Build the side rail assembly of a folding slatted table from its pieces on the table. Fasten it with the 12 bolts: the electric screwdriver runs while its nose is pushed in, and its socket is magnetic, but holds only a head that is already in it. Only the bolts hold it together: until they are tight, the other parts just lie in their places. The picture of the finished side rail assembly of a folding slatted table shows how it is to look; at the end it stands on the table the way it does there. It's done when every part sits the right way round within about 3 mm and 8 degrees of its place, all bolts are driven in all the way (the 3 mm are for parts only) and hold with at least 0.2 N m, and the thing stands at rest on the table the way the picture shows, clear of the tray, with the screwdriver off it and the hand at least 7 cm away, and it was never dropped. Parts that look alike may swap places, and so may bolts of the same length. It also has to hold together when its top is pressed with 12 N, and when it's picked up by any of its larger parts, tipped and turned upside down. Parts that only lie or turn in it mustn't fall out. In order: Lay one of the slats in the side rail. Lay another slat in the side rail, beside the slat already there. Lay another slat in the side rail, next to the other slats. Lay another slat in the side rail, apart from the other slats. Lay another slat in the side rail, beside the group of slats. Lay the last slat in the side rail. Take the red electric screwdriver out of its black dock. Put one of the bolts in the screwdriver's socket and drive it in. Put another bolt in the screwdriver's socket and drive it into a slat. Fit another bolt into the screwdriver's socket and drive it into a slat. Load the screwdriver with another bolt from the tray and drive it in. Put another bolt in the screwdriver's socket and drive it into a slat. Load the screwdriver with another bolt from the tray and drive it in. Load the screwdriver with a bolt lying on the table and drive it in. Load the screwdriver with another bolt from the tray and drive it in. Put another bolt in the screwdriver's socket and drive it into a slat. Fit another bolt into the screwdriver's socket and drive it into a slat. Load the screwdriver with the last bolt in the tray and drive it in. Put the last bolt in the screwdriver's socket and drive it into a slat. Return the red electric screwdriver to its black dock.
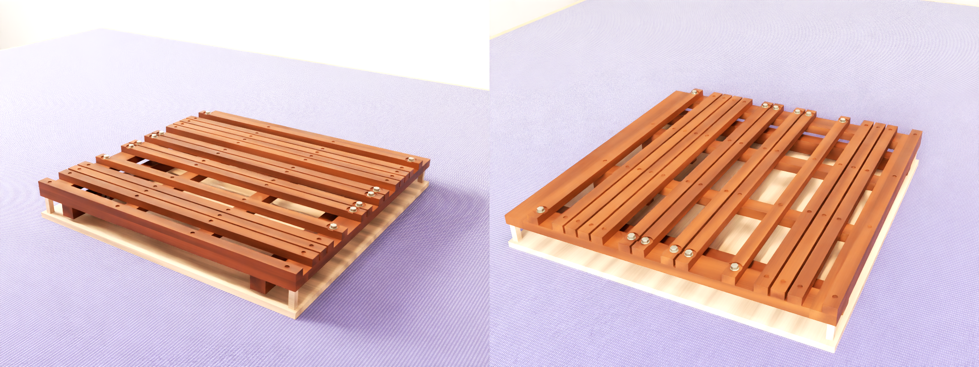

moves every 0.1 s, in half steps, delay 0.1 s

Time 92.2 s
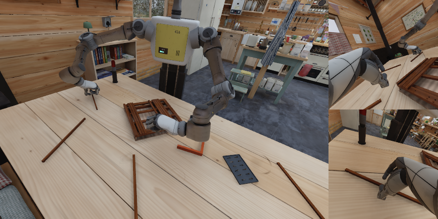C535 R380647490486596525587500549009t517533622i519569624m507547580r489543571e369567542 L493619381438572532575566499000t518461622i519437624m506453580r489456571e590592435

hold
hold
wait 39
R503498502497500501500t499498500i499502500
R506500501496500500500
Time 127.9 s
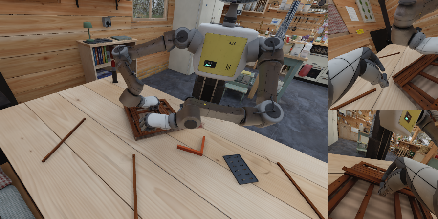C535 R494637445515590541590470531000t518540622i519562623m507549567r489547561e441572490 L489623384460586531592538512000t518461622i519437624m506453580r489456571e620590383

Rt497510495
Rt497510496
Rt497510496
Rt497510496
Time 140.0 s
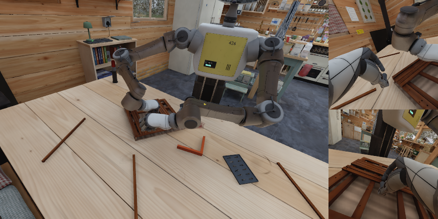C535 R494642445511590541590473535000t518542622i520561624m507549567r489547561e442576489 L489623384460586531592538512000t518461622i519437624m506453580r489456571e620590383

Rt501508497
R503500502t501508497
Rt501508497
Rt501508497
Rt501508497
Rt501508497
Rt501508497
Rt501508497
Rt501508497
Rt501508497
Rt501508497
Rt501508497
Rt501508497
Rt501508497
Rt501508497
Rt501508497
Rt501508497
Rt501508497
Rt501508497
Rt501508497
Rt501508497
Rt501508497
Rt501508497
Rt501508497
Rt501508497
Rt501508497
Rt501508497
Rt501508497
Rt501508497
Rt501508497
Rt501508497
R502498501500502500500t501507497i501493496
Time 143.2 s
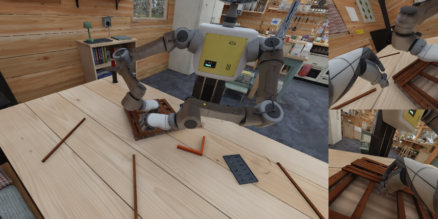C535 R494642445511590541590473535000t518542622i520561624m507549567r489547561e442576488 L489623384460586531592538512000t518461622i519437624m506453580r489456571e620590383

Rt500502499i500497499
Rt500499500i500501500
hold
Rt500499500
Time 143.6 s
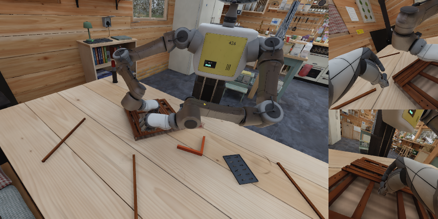C535 R494642445512590541590473534000t518542622i520562624m507549567r489547561e442576489 L489623384460586531592538512000t518461622i519437624m506453580r489456571e620590383

Rt500497500i500502500m500500501r500499501
Rt499496500i499503500m500499503r500499503
hold
Rm500499503
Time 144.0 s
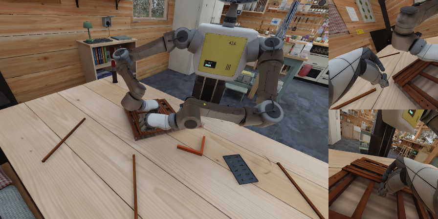C535 R494642445512590541590473534002t518538622i519564623m507548570r489546563e442576489 L489623384460586531592538512000t518461622i519437624m507453580r489456571e620590383

R503498502m500500503r500499502
R503496502t500498500i500502500m500500502
Ri500503500
hold
R502496501i500501500m500499503r500499503
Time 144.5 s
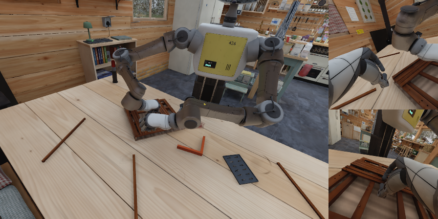C535 R494642445512590541590473534004t517536622i519566623m507548573r489545565e442576489 L489623384460586531592538512000t518461622i519437624m506453580r489456571e620590383

R502492501i500499500m500499505r500499504
R502486501t500499500m500500506r500499505
R502482501i499500500
R502486501r500500502
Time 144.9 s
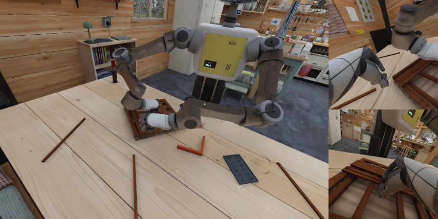C535 R494641445512590541590473534004t517536622i519566623m507547577r489543569e442575489 L489623384460586531592538512000t518461622i519437624m506453580r489456571e620590383

Rm499500501
hold
hold
R503498502
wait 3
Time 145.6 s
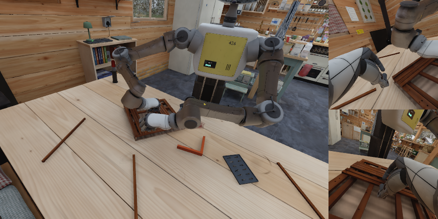C535 R495639445512590541590473534006t517535622i518567623m506547580r489543571e442574489 L489623384460586531592538512000t518461622i519437624m506453580r489456571e620590383

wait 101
R502494501
R500476500
R497458493500502504500
R485452479503508511500
R474456466503516518500
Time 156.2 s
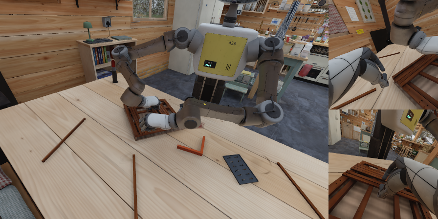C535 R494634444510591541591475533006t517535622i518567623m506547580r489543571e440570488 L489623384460586531592538512000t518461622i519437624m506453580r489456571e620590383

R467472462504522524500
R469486463505526526500
R470496468507528527500
R474498470505528526500e498482487
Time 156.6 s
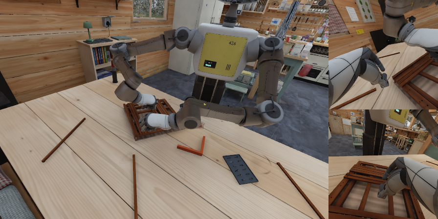C535 R486629436502590543598490517006t517535622i518567623m506547580r489543571e439565486 L489623384460586531592538512000t518461622i519437624m506453580r489456571e620590383

R474500473505528526500
R475500471503528525500
R474502473503530525500
R474502473503530523500t500499500
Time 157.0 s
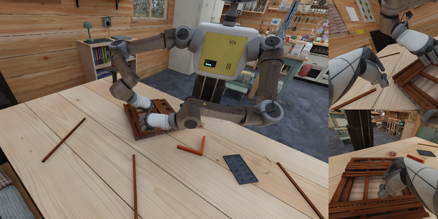C535 R480629429495588548600508495006t517535622i518567623m506547580r489543571e438562485 L489623384460586531592538512000t518461622i519437624m506453580r489456571e620589383

R474504473503530523500
R474504473503532523500
R474502473503532523500
R474502473503532523500i500501500
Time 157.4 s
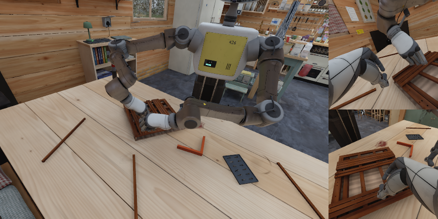C535 R475630424492585551594523476006t517534622i518567623m506547580r489543571e438561484 L489623384460586531592538512000t518461622i519437624m506453580r489456571e620589383

R471502474501532522500
R471502474502534520500
R473502475500534519500
R473504475500534519500
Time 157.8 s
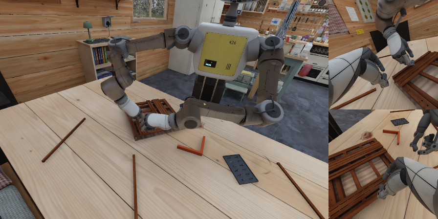C535 R468631417493583556579539452007t517534622i518568623m506547580r489543571e438560483 L489623384460586531592538512000t518461622i519437624m506453580r489456571e620589383

R470502475500534519500
R469502477500534519500
R468502476500534516500
R468502476500534516500
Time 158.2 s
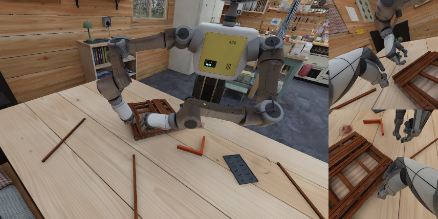C535 R462632412497581558559548435007t517534622i518568623m506547580r489543571e438559482 L489623384460586531592538512000t518461622i519437624m506453580r489456571e620589383

R468500476498534515500
R469498477498536515500t500499500
R468498479498536515500
R467500478497536517500
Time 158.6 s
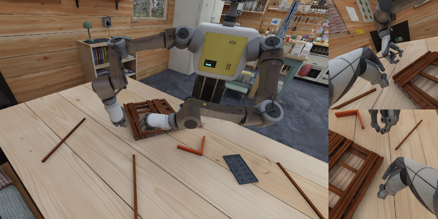C535 R455633406504582558534553422007t517534622i518568623m506547580r489543571e438559482 L489623384460586531592538512000t518461622i519437624m506453580r489456571e620589383

R466500479498536515500
R467498480496536514500i500501500
R466498482496536514500
R465498484495536513500
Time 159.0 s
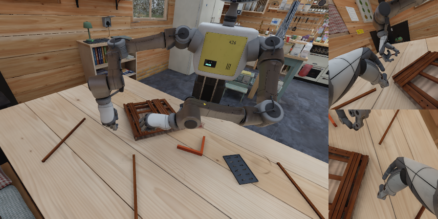C535 R447633401511583554507554416008t517533622i518568623m506547580r489543571e438559481 L489623384460586531592538512000t518461622i519437624m506453580r489456571e620589383

R466498482495536513500
R465498484495536513500t500499500
R464498486493536512500e500498496
R464496486493536512500
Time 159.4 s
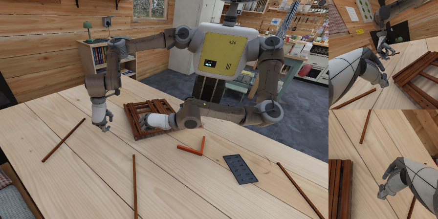C535 R440633397517586547479550416009t517533622i519569623m506547580r489543571e438558482 L489623384460586531592538512000t518461622i519437624m506453580r489456571e620589383

R464494486493536512500 L502498504
R465496488493536512500
R465494488491536511500
R464494490491536511500
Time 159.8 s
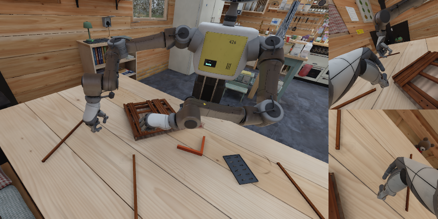C535 R432633393522590537454543423009t517533622i519569623m506547580r489543571e438559482 L489623384460586531592538512000t518461622i519437624m506453580r489456571e620589383

R462494489491536511500
R464494490491536511500
R463494492489536510500
R462494494489536510500
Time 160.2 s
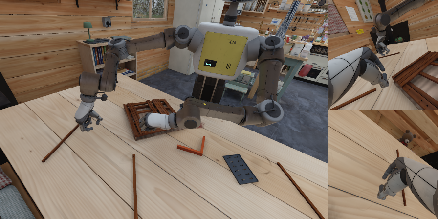C535 R423632390524594525432535436009t517533622i519569623m506547580r489543571e438560482 L489623384460586531592538512000t518461622i519437624m506453580r489456571e620589383

R462494494488536512500
R464494495488534512500
R461494495487534511500
R460494497487536511500
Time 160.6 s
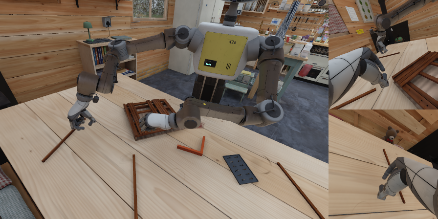C535 R416632388522597512417526451009t517533622i519569623m506547580r489543571e439562483 L489623384460586531592538512000t518461622i519437624m506453580r489456571e620589383

R460494497487536511500
R459496499487534511500
R461498500484534511500e503514495
R461498500484534511500
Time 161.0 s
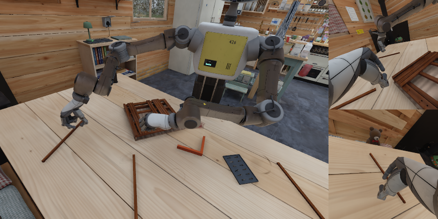C535 R405631386516599496404515476009t517533622i519569623m506547580r489543571e440565483 L489623384460586531592538512000t518461622i519437624m506453580r489456571e620589383

R461500500484534511500
R458506500484534511500
R455518501483532513500
R457532502483530513500
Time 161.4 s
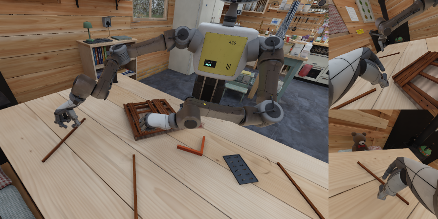C535 R395632385506598481400506499009t517533622i519569623m506547580r489543571e441570481 L489623384460586531592538512000t518461622i519437624m506453580r489456571e620589383

R464548502487524511500
R477554500491516507500
R490542501495508504500
R500526500498504503500
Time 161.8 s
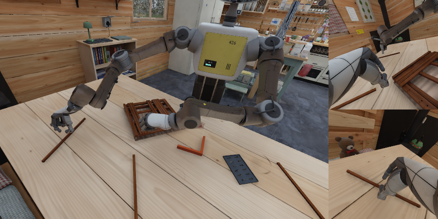C535 R387642384497596473401501514009t517532622i519569623m506547580r489543571e445578478 L489623384460586531592538512000t518461622i519437624m506453580r489456571e620589383

R503514502
R503508502
R501504503
R502504501
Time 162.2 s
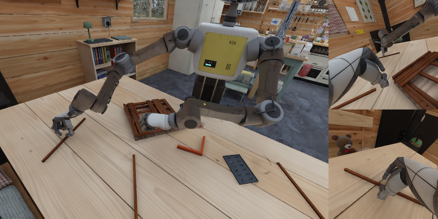C535 R387646384496596472401500515009t517532622i519569623m506547580r489543571e446580477 L489623384460586531592538512000t518461622i519437624m506453580r489456571e620589383

hold
hold
R503498502
hold
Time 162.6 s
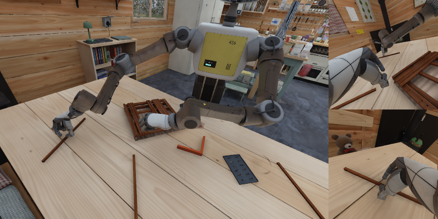C535 R387647384496596472401500515009t517532622i519569623m506547580r489543571e446580477 L489623384460586531592538512000t518461622i519437624m506453580r489456571e620589383

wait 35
R502496501t499498500i499502500
R497498501503500499500
R496500500505500499500i499502500
R494502499507500500500t500498500i500502500
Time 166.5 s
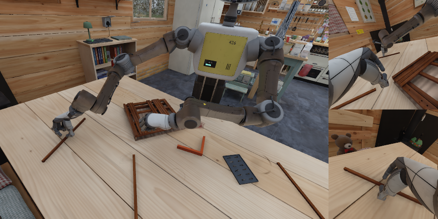C535 R386647384496596473401500515011t516531622i518571624m506547580r489543571e446580475 L489623384460586531592538512000t518461622i519437624m506453580r489456571e620589383

R496504500507500500500i500502500
R499510502t500498500
R499514502
R496510502
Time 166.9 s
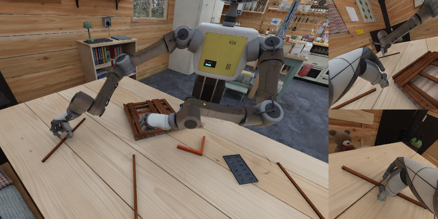C535 R385650384497597477401500515014t516529622i518573624m506547580r489543571e448581472 L489623384460586531592538512000t518461622i519437624m506453580r489456571e620589383

R493502503e503498488
R493496503
R493496503
R493494503
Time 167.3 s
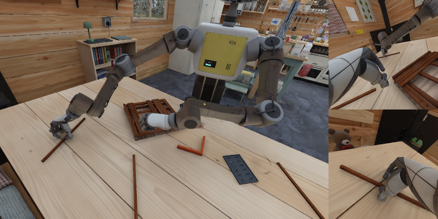C535 R383651384497597477401500515015t516529622i518573624m506547580r489543571e448580472 L489623384460586531592538512000t518461622i519437624m506453580r489456571e620589383

R493492503
R495490504
R498492503i500498500
R505492503496500502500t500502500i500497499
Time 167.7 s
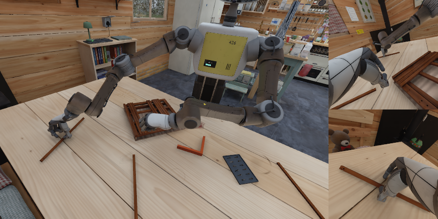C535 R382650384497597477401500515015t516528622i518573624m506547580r489543571e447580471 L489623384460586531592538512000t518461622i519437624m506453580r489456571e620589383

R512490503493500503500t500505499i500495498m500500497r500500498
R515490502493500500500t500507499i501493498r500500497
R515490502493500500500t500507498i501493498m501500497r500500497
R511492502t500507499i501494499m501500497r500500497
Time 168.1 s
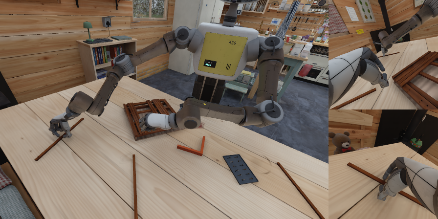C535 R383649384496596474401500515008t517533621i518568622m506547577r489543569e447580474 L489623384460586531592538512000t518461622i519437624m506453580r489456571e620589383

Rt499498501i499504502m500500502r500500503
Rt499496502
hold
Rm500500503
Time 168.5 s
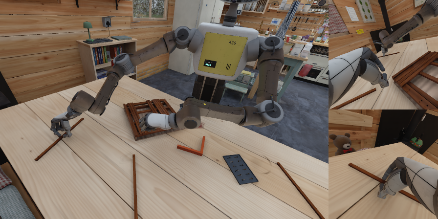C535 R384648384496596472401500515006t517534622i518568623m507547578r489543570e446580476 L489623384460586531592538512000t518461622i519437624m506453580r489456571e620589383

Rm500500502
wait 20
R502494501500502500500
R501486503
R496482502500506500500
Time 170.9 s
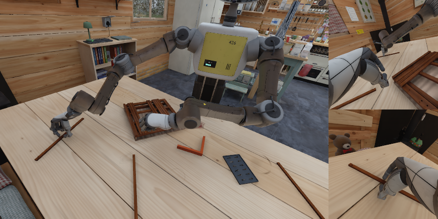C535 R384647384496596472401500516009t517533622i518569623m507547580r489543571e446579476 L489623384460586531592538512000t518461622i519437624m506453580r489456571e620589383

R488490504500510500500
R485500505500512500500
hold
hold
